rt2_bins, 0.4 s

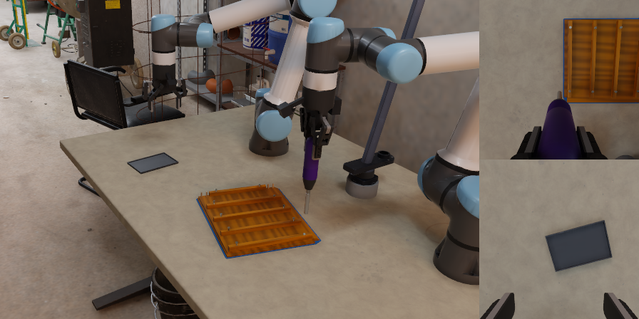R 441 -509 961, 0 0 -100, 99 -17 0, 84. L 372 152 1057, 0 0 -100, -27 -96 0, 36. Camera 1157 989 1547, -51 -75 -43, -83 55 4

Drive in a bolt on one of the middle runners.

0 128 128 128 128 128 128 4 104 70 119 128 128 128 177
